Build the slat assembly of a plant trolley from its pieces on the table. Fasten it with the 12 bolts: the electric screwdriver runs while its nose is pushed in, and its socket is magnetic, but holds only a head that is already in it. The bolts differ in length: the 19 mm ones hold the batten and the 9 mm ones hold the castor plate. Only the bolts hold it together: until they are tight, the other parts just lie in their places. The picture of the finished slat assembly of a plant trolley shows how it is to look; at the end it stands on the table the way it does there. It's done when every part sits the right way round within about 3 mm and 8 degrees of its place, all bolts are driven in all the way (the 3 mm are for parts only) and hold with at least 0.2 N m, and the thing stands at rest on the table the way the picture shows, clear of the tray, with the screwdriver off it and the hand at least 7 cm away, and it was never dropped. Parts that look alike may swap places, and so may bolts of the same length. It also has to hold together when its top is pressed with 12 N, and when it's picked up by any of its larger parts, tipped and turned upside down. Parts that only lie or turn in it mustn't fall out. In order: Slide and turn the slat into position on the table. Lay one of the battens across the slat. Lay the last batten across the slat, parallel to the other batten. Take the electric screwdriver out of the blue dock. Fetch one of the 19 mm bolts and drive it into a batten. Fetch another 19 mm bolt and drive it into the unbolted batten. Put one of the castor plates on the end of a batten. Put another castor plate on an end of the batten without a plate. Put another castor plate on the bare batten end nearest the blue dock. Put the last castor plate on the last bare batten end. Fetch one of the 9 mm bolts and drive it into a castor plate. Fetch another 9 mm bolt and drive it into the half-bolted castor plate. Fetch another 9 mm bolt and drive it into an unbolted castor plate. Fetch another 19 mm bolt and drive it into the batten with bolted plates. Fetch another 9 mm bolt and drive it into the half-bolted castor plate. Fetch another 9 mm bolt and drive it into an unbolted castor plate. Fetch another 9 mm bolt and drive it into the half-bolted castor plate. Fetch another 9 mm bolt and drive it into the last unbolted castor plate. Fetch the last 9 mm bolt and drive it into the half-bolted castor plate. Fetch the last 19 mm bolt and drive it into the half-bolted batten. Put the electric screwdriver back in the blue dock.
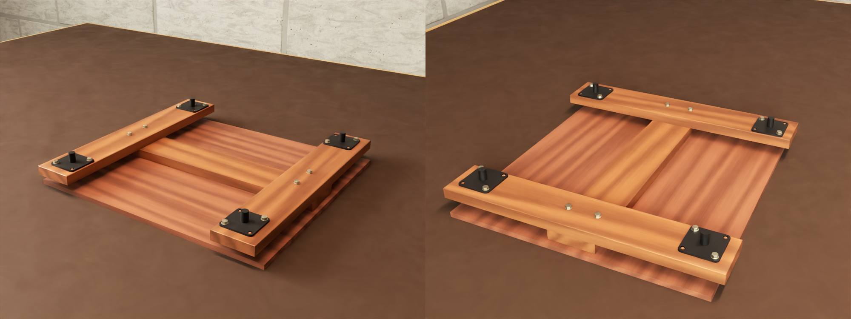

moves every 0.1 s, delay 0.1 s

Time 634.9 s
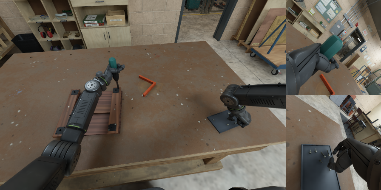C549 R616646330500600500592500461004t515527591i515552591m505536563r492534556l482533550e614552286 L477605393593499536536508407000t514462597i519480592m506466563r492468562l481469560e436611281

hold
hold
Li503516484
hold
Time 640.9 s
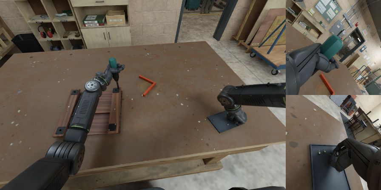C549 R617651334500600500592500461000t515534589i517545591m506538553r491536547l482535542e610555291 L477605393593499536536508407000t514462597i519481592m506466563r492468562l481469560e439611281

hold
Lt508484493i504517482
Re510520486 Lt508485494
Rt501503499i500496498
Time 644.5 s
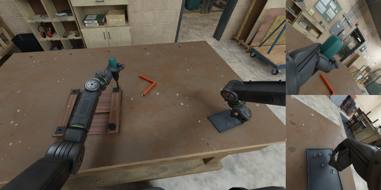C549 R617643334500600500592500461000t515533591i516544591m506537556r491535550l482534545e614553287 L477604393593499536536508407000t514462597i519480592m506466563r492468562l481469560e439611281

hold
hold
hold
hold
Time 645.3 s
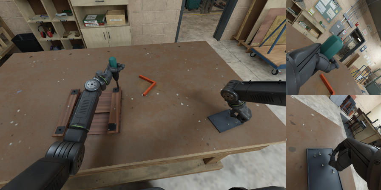C549 R617643334500600500592500461000t515533591i516544591m506537556r491535550l482534545e614553287 L477604393593499536536508407000t514462597i518480593m506466563r492468562l481469560e439611281

Li504517482
hold
hold
Rm500499500
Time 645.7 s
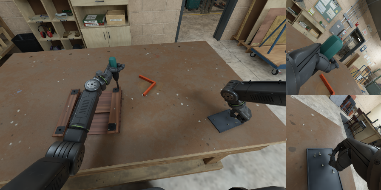C549 R617643334500600500592500461000t515534591i516544591m506538556r491535550l482534545e614553287 L477604393593499536536508407000t514462597i519480593m506466563r492468562l481469560e439611281

hold
Li503516483
hold
hold
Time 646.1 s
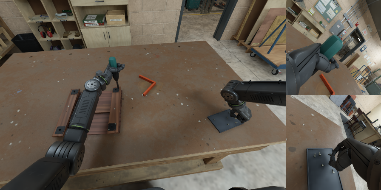C549 R617643334500600500592500461000t515534591i516544591m506537556r491535550l482534545e614553287 L477604393593499536536508407000t514462597i519480592m506466563r492468562l481469560e439611281

hold
hold
hold
hold
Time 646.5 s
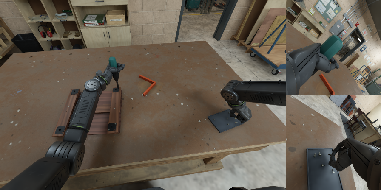C549 R617643334500600500592500461000t515534591i516544591m506537556r491535550l482534545e614553287 L477604393593499536536508407000t514462597i519481592m506466563r492468562l481469560e439611281

Li503516484
hold
hold
Li504517482
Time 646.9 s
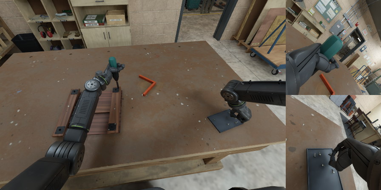C549 R617643334500600500592500461000t515534591i516544591m506537556r491535550l482534545e614553287 L477604393593499536536508407000t514462597i518480593m506466563r492468562l481469560e439611281

hold
hold
hold
hold
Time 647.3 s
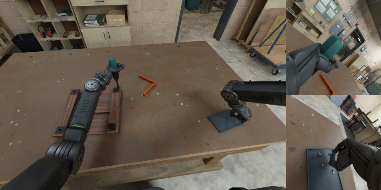C549 R617643334500600500592500461000t515534591i516544591m506537556r491535550l482534545e614553287 L477604393593499536536508407000t514462597i519480592m506466563r492468562l481469560e439611281

Li503516483
hold
hold
hold
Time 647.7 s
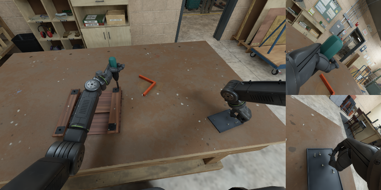C549 R617643334500600500592500461000t515534591i516544591m506537556r491535550l482534545e614553287 L477604393593499536536508407000t514462597i519480592m506466563r492468562l481469560e439611281

hold
hold
hold
Li503516484
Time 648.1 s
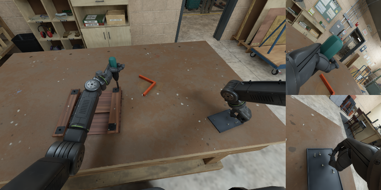C549 R617643334500600500592500461000t515534591i516544591m506537556r491535550l482534545e614553287 L477604393593499536536508407000t514462597i519481592m506466563r492468562l481469560e439611281

hold
hold
Li504517482
hold
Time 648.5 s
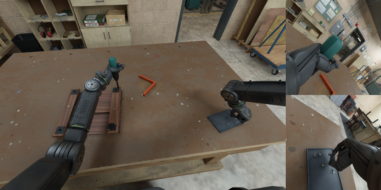C549 R617643334500600500592500461000t515534591i516544591m506537556r491535550l482534545e614553287 L477604393593499536536508407000t514462597i518480593m506466563r492468562l481469560e439611281

hold
hold
hold
Li503516483
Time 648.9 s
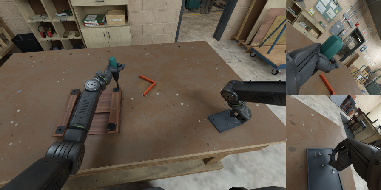C549 R617643334500600500592500461000t515534591i516544591m506537556r491535550l482534545e614553287 L477604393593499536536508407000t514462597i519480592m506466563r492468562l481469560e439611281

Lt507484493
hold
hold
hold
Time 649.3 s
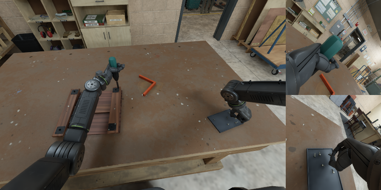C549 R617643334500600500592500461000t515534591i516544591m506537556r491535550l482534545e614553287 L477604393593499536536508407000t513462597i519480592m506466563r492468562l481469560e439611281

hold
hold
Li503516484
hold
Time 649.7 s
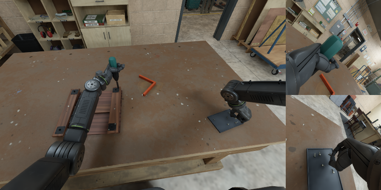C549 R617643334500600500592500461000t515534591i516544591m506537556r491535550l482534545e614553287 L477604393593499536536508407000t513462597i519481592m506466563r492468562l481469560e439611281

hold
Li504517482
Li504517481
hold
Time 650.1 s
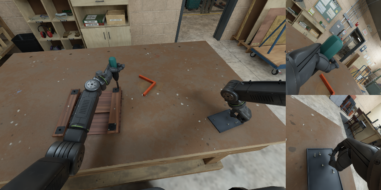C549 R617643334500600500592500461000t515534591i516544591m506537556r491535550l482534545e614553287 L477604393593499536536508407000t513462597i518480593m506466563r492468562l481469560e439611281

Li503517483
Li503515484
Li503516484
Li504517482
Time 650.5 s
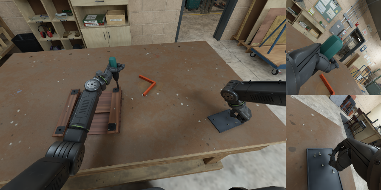C549 R617643334500600500592500461000t515534591i516544591m506537556r491535550l482534545e614553287 L477604393593499536536508407000t513462597i518480593m506466563r492468562l481469560e439611281

hold
hold
hold
hold
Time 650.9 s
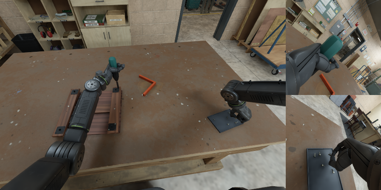C549 R617643334500600500592500461000t515534591i516544591m506537556r491535550l482534545e614553287 L477604393593499536536508407000t513462597i519480592m506466563r492468562l481469560e439611281

hold
Li503516483
hold
hold
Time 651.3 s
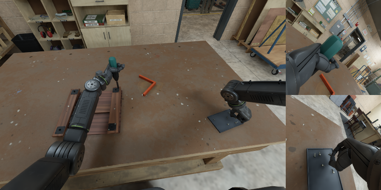C549 R617643334500600500592500461000t515534591i516544591m506537556r491535550l482534545e614553287 L477604393593499536536508407000t513462597i519480592m506466563r492468562l481469560e439611281

hold
hold
hold
hold
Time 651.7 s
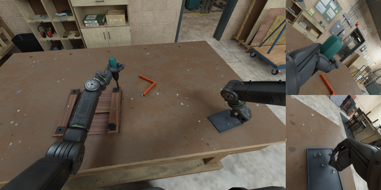C549 R617643334500600500592500461000t515534591i516544591m506537556r491535550l482534545e614553287 L477604393593499536536508407000t513462597i519480592m506466563r492468562l481469560e439611281

Li503516484
R499498500e498497503 L499504499499500499500
R496495500500497500500 L502501502497500501500e495496503
R492492499500494500500e499490501 L506499506494500504500t508484493i504517482e486491508
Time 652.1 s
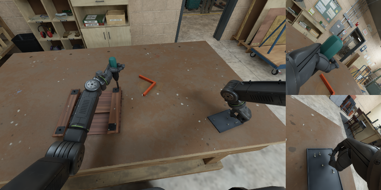C549 R617644334500600500592500461000t515534591i516544591m506537556r491535550l482534545e614553287 L477604393593500536536507407000t513462597i518480593m506466563r492468562l481469560e439611281

R484492498500489500500 L512501511490500508500i504517481e479483516
R478493497500485500500 L517504515487500511500e482474523
R475495496500482500500 L519509518484500514500i504517483
R474496495500481500500 L520513520483499516500i503516484
